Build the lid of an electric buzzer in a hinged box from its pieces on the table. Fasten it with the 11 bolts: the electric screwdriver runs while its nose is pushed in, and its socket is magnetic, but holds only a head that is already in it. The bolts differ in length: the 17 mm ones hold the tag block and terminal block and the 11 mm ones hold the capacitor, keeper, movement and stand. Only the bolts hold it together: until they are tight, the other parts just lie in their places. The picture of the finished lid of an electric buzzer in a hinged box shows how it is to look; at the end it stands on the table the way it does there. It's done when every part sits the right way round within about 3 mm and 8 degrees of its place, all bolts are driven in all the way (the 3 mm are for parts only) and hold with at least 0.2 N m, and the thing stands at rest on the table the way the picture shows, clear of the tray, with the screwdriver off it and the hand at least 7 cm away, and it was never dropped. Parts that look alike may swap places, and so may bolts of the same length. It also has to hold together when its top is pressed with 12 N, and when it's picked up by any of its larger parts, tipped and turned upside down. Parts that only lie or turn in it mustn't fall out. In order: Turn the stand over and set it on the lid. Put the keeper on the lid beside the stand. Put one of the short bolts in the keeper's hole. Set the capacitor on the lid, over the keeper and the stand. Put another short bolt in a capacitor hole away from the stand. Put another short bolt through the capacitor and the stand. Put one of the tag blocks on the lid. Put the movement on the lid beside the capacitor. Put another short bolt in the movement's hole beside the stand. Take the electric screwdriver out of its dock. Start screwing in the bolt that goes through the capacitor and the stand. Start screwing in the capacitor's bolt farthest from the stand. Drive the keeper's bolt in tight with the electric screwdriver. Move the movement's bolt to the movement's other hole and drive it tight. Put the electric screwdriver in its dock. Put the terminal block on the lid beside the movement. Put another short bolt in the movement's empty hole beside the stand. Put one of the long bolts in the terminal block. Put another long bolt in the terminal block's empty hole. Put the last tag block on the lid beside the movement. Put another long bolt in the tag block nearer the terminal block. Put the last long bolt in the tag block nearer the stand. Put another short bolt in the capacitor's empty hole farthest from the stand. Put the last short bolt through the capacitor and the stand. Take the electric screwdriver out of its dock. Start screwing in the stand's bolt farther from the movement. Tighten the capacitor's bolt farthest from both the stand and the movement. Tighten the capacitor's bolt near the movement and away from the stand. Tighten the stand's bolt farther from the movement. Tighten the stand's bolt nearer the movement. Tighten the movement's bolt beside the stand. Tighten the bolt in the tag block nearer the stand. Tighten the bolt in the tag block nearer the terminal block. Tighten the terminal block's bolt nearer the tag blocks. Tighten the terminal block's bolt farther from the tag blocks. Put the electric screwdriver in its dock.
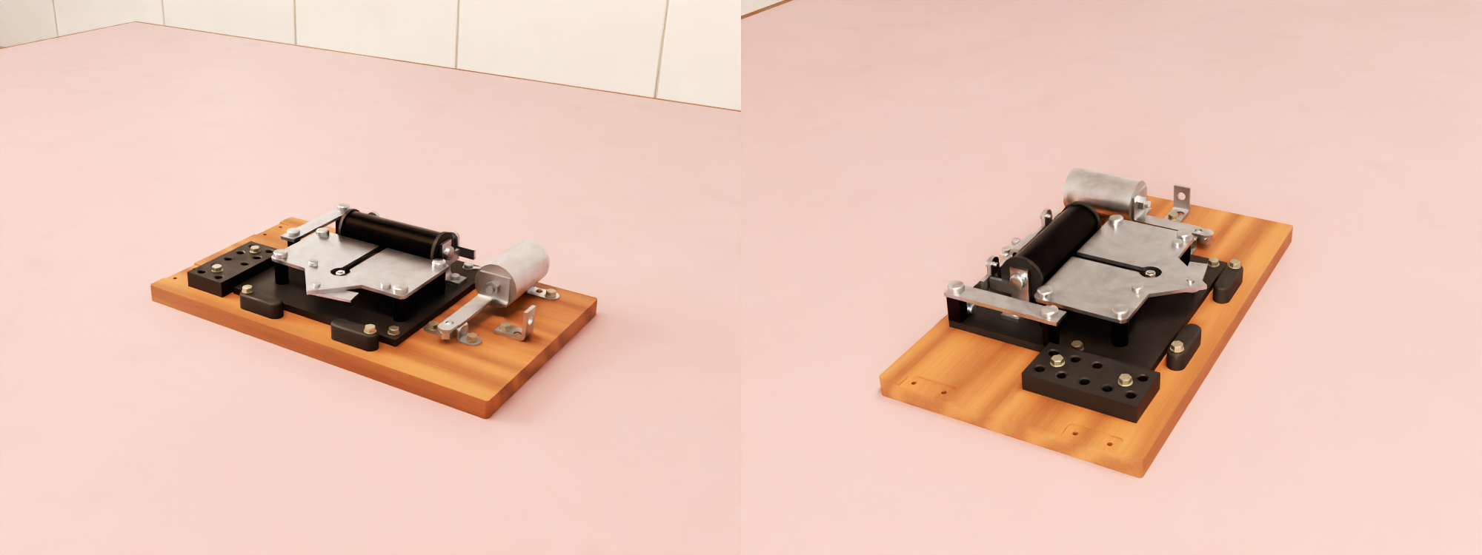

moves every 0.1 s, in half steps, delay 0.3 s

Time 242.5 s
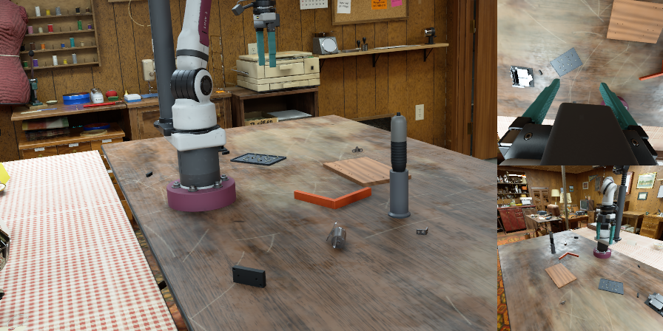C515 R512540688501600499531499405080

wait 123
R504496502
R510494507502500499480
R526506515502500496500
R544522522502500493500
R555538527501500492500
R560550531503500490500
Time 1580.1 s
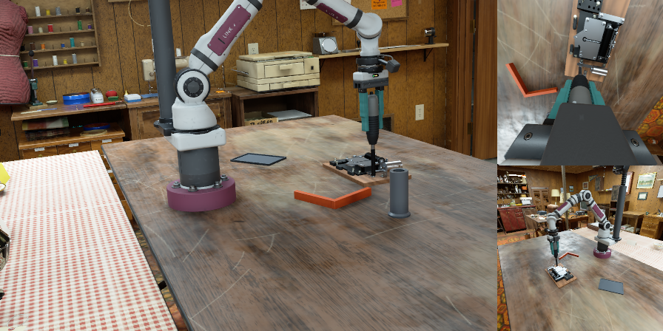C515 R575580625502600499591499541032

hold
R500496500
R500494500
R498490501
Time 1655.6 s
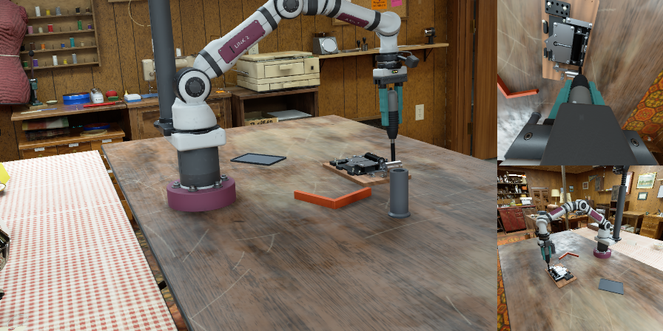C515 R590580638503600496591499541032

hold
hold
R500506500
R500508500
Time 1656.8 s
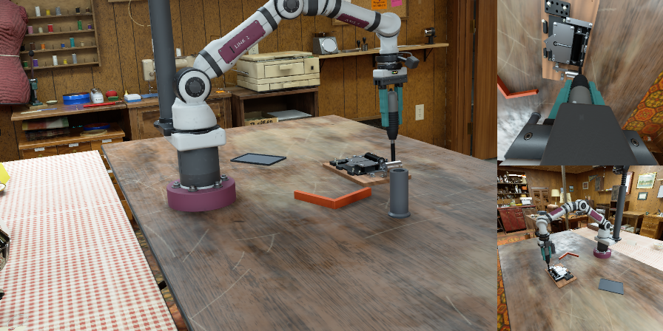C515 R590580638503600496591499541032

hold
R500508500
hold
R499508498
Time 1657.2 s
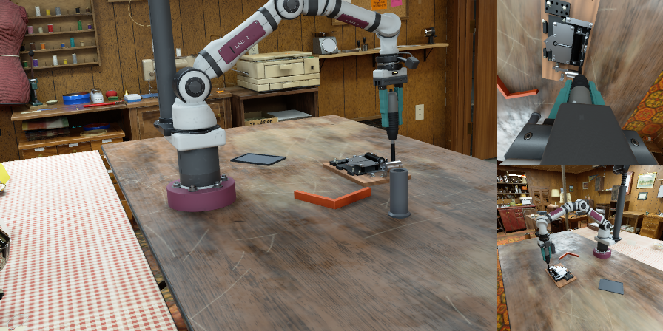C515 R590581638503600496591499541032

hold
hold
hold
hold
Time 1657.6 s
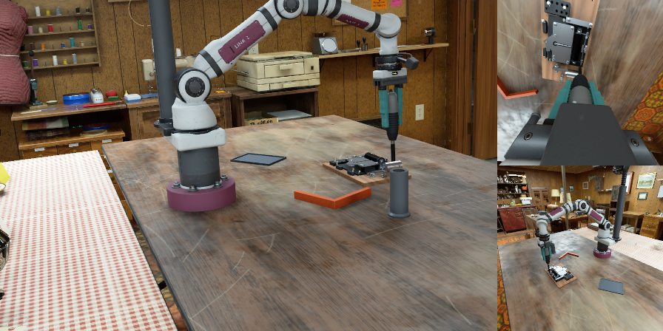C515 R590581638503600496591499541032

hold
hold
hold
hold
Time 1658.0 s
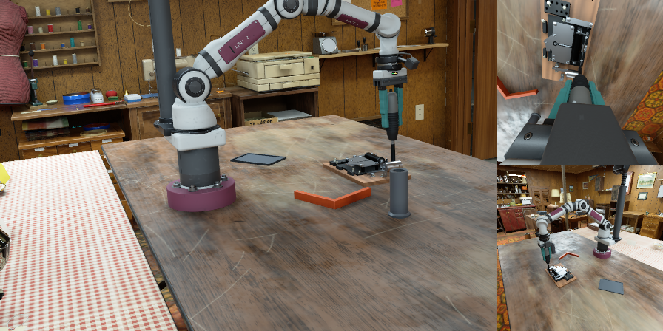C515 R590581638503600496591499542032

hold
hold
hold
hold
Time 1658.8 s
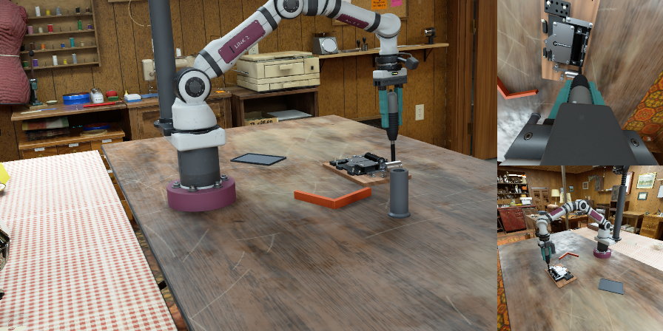C515 R590581638503600496591499541032

hold
hold
hold
hold
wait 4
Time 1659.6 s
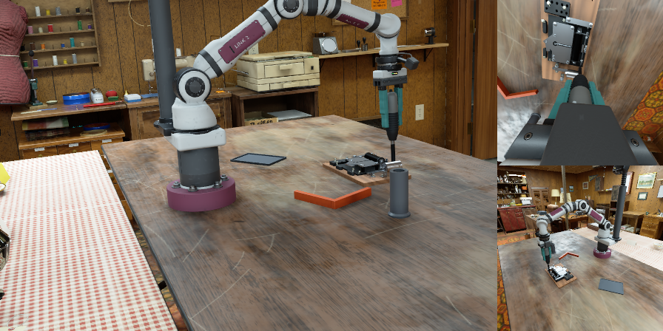C515 R590581638503600496591499541032

hold
hold
hold
hold
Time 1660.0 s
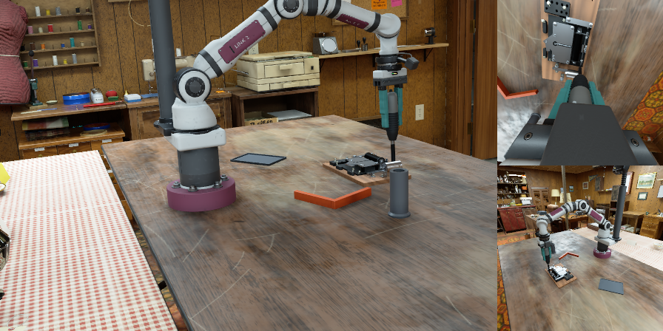C515 R590581638503600496591499541032

hold
hold
hold
hold
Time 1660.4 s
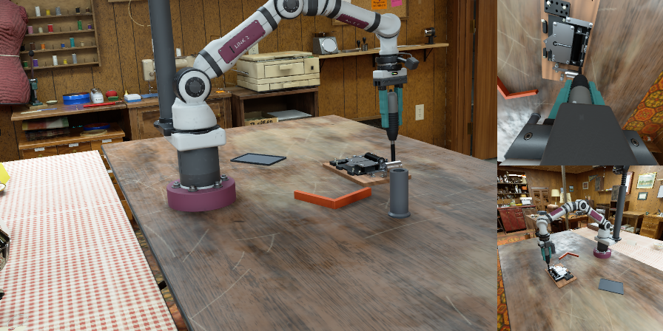C515 R590581638503600496591499541032

hold
hold
hold
hold
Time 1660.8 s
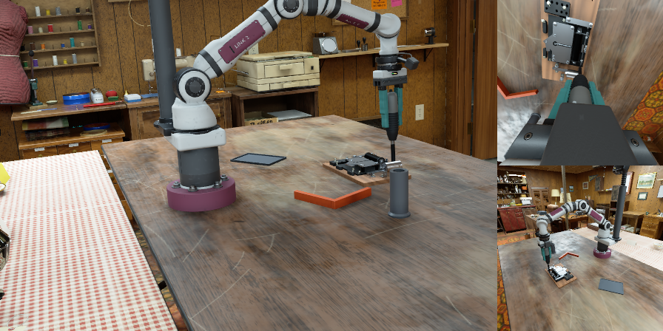C515 R590581638503600496591499541032

hold
hold
hold
hold
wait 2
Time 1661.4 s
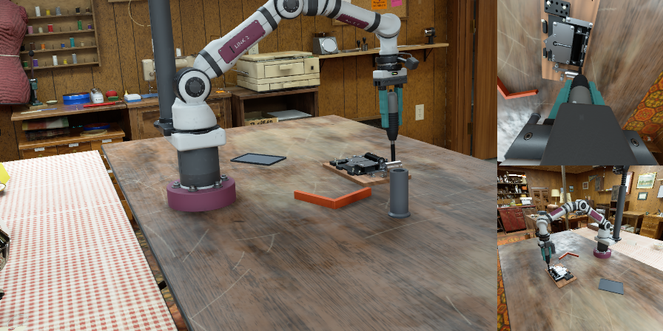C515 R590581638503600496591499541032

hold
hold
hold
hold
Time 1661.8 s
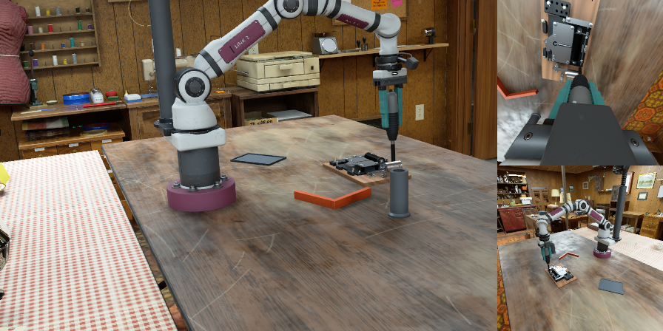C515 R590581638503600496591499541032

hold
hold
hold
hold
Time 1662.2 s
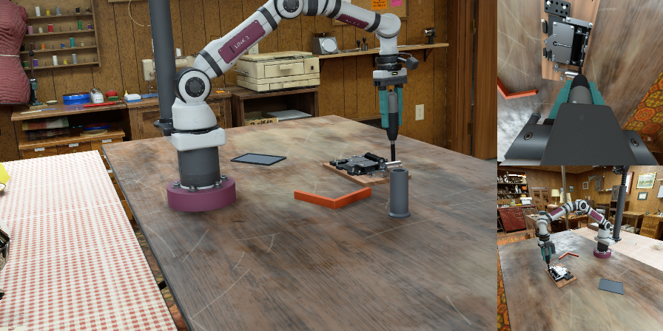C515 R590581638503600496591499541032

hold
hold
hold
hold
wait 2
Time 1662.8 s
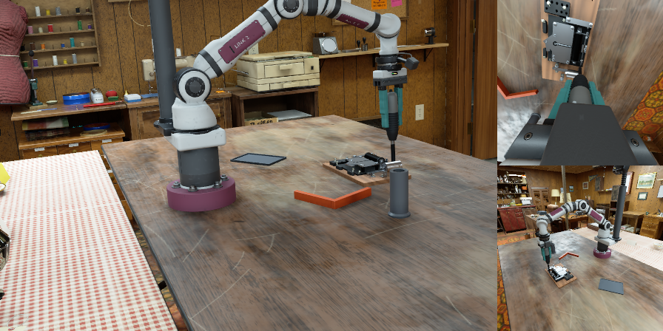C515 R590581638503600496591499541032

hold
hold
hold
hold
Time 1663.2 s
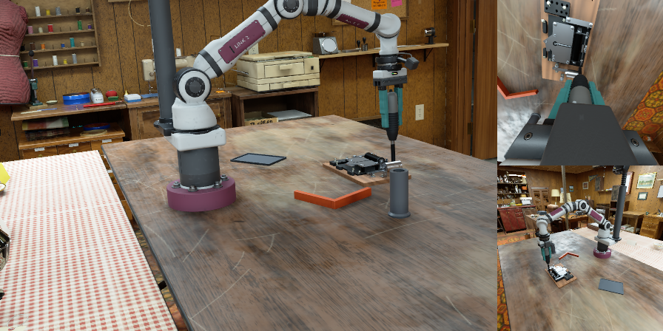C515 R590581638503600496591499541032

hold
hold
hold
hold
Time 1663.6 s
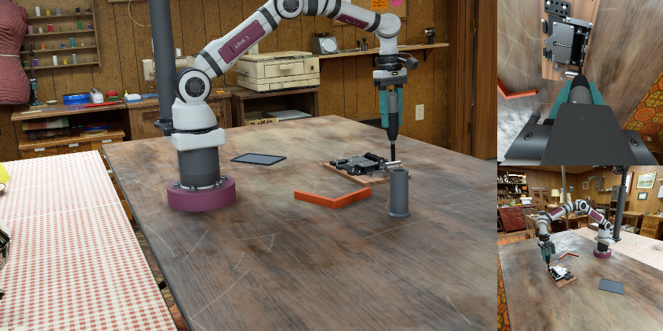C515 R590581638503600496591499541032

hold
hold
hold
hold
hold
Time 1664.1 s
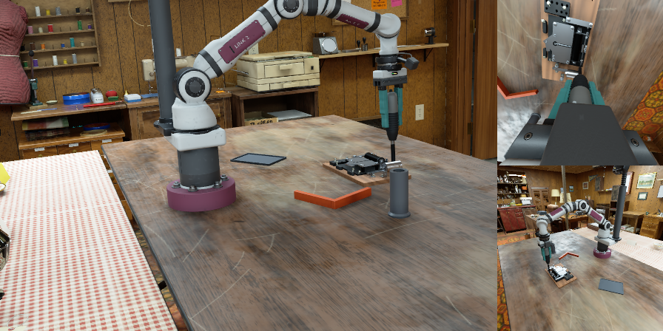C515 R590581638503600496591499541032

hold
hold
hold
hold
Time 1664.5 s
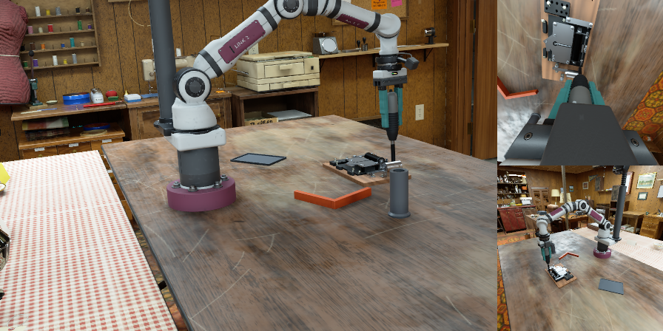C515 R590581638503600496591499541032

hold
hold
hold
hold
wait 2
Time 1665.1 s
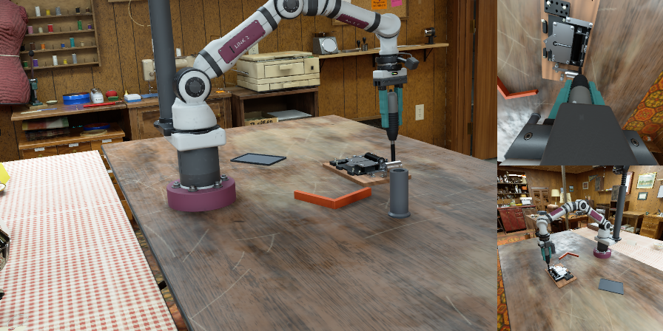C515 R590581638503600496591499541032

hold
hold
hold
hold
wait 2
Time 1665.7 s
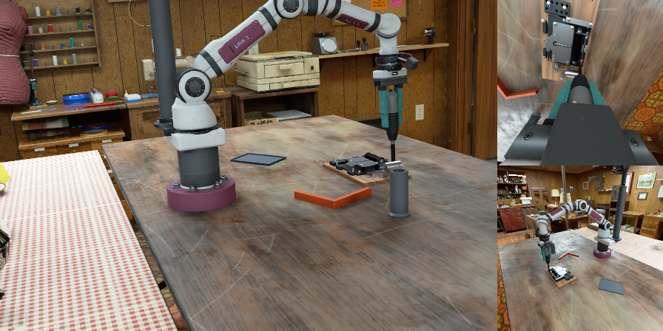C515 R590581638503600496591499541032

hold
hold
hold
hold
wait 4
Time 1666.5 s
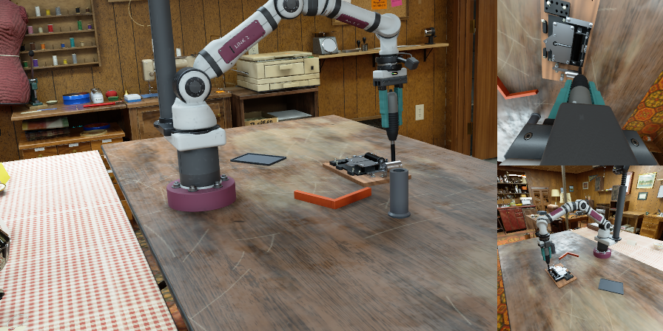C515 R590581638503600496591499541032

hold
hold
hold
R500506500
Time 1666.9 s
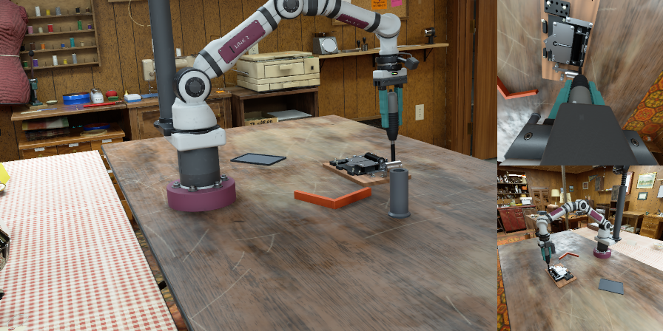C515 R590581638503600496591499541032

R500502500
R498498501500498500500
R498498501500494500500
R500498500500494500500
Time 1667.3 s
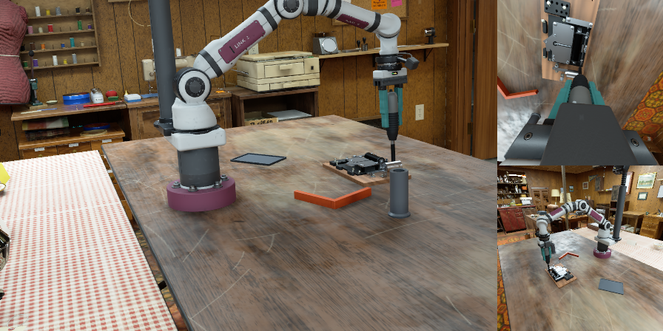C515 R590581638503600496591499541032

R500498500
R500494500500498500500
R500492500
R500488500
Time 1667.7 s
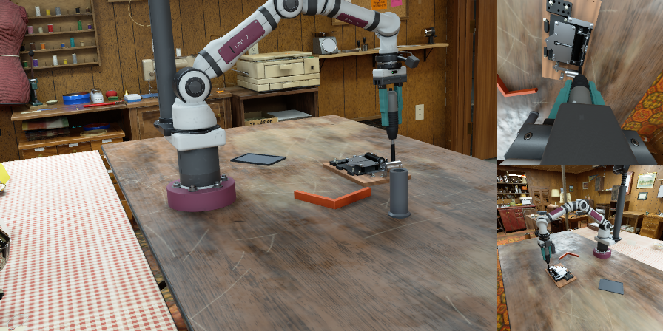C515 R590580638503600496590499544032

R500480500
R496468498
R486454491501500502500
R473450477501502502500
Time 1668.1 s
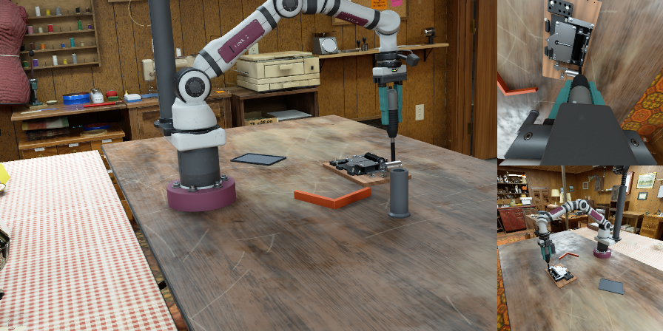C515 R590578638503600496589499545032

R457466462501504502500
R446488453502504503500
R446512453504504505500
R456530460
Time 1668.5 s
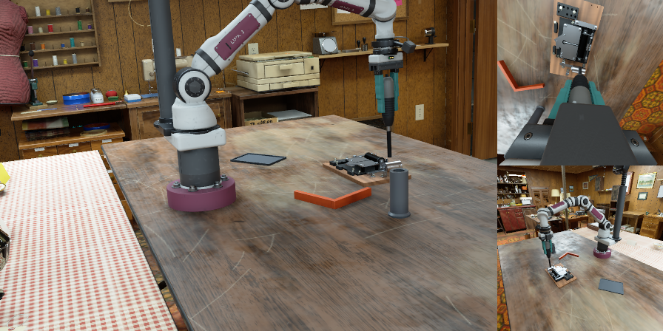C515 R587570636503600496590499544032

R473536473501502502500
R488532487
R495520494
R499508498
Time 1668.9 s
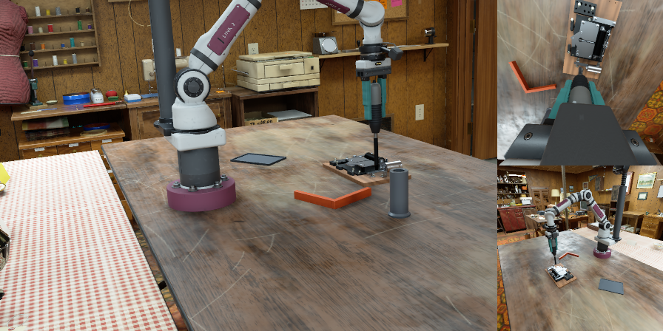C515 R576574626502600499591498542032

R498504501
R498504501
R500506500
R500506500
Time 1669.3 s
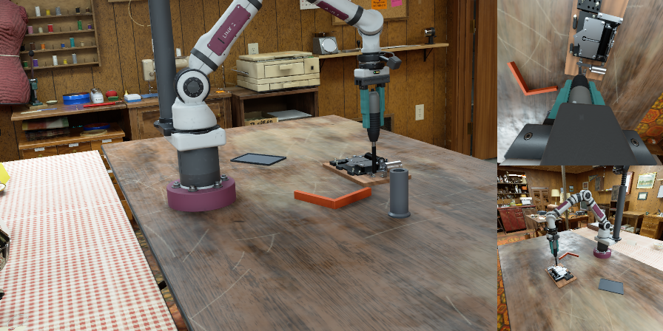C515 R575578625502600499591499542032

R500504500
R499506498
R499508498
R502508499
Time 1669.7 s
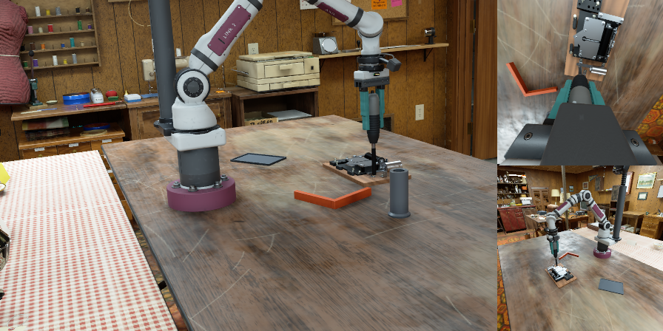C515 R575579625502600499591499542032

R500508500
hold
hold
R501506502
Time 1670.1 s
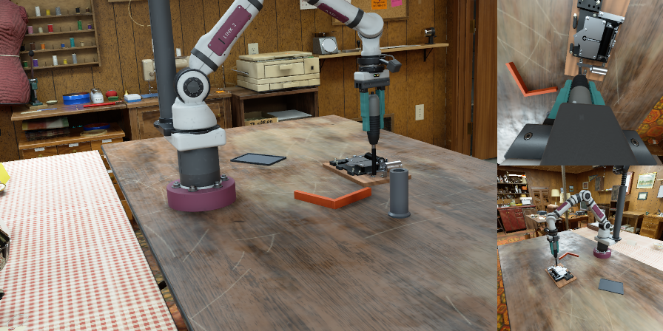C515 R575580625501600499591499542032

hold
hold
hold
hold
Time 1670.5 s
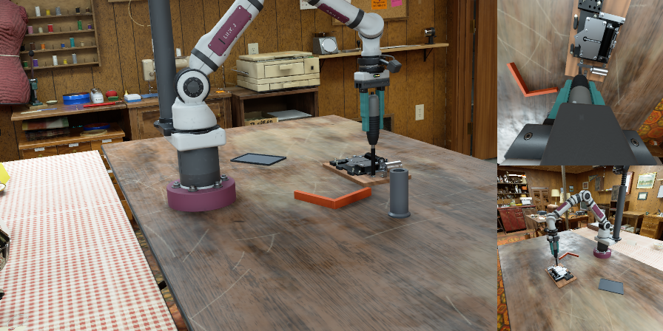C515 R575580625500600499591500542032

R501508502
R506510501
hold
hold
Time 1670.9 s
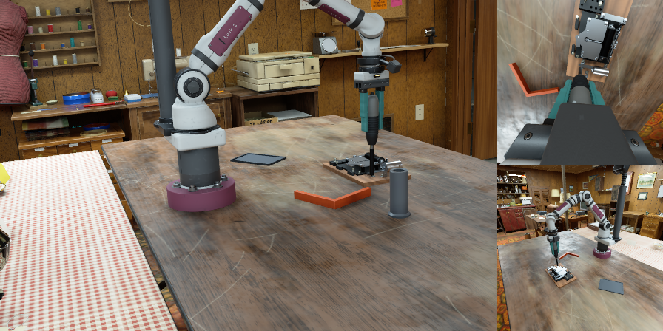C515 R575580625500600499591501542032

hold
R502506499
R502508499
hold
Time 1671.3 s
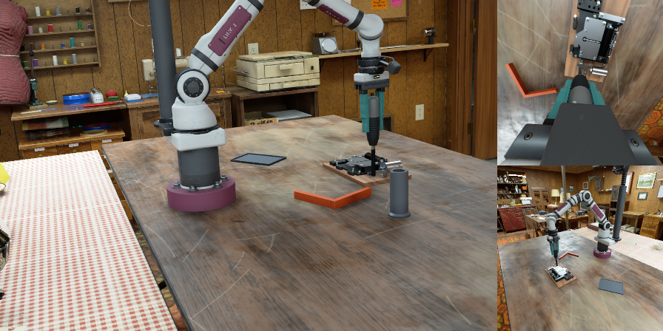C515 R575580625501600500591499542032

R500506500
R500506500
hold
R502508499
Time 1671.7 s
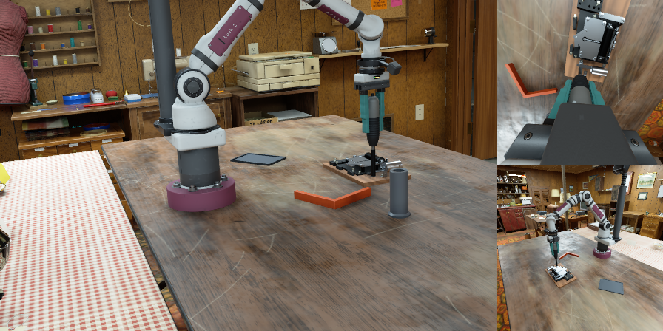C515 R575581625501600500591499542032

hold
hold
hold
hold
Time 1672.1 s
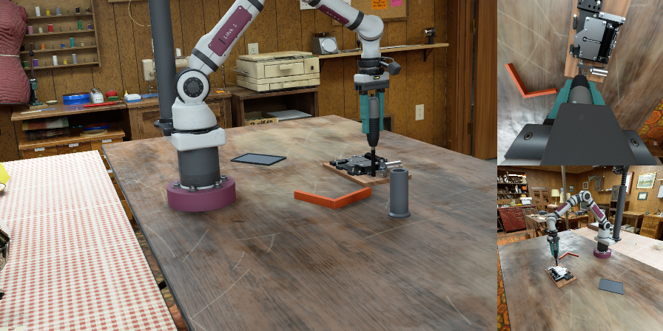C515 R575581625501600499591499542032

hold
hold
hold
hold
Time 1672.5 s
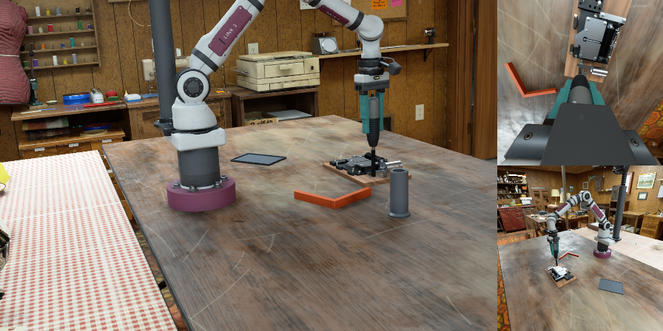C515 R575581625501600499591499542032

hold
hold
hold
hold
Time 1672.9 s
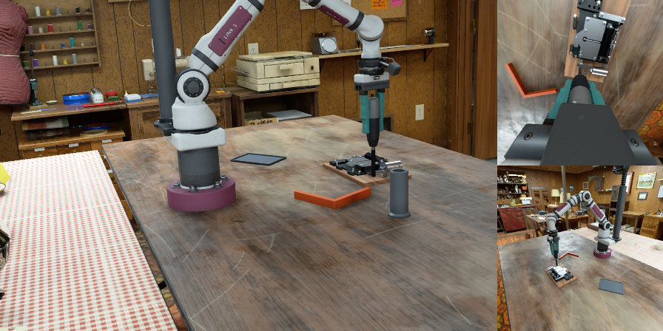C515 R575581625501600499591499542032

hold
hold
hold
hold
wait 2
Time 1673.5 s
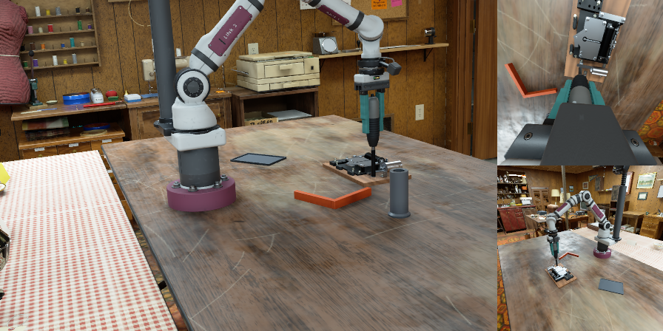C515 R575581625501600499591499542032

hold
hold
hold
hold
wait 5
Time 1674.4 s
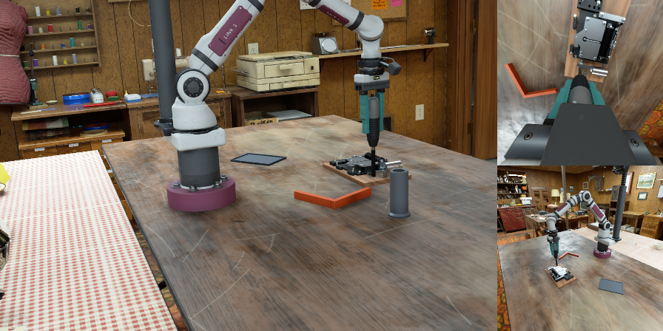C515 R575581625501600499591499542032

hold
hold
hold
hold
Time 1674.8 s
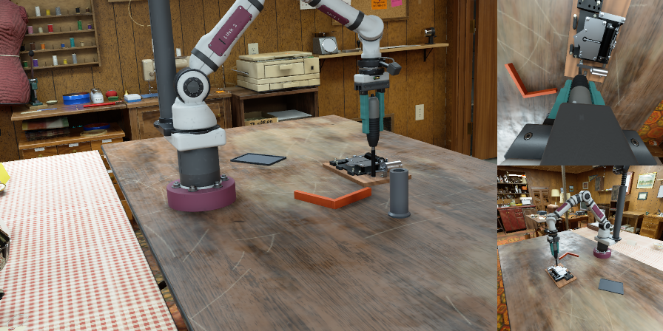C515 R575581625501600499591499542032

hold
hold
hold
hold
hold
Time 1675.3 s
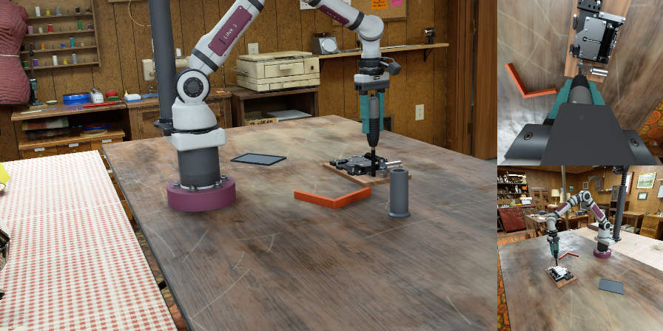C515 R575581625501600499591499542032

hold
hold
hold
hold
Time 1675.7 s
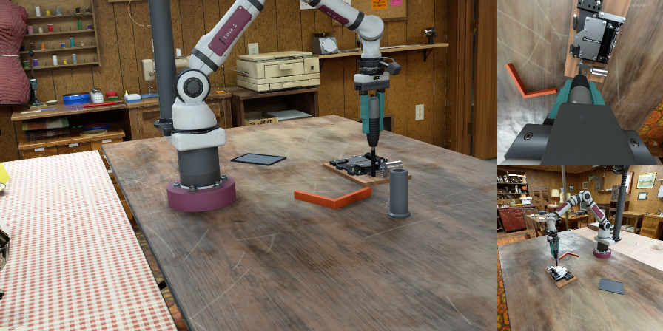C515 R575581625501600499591499542032

hold
hold
hold
hold
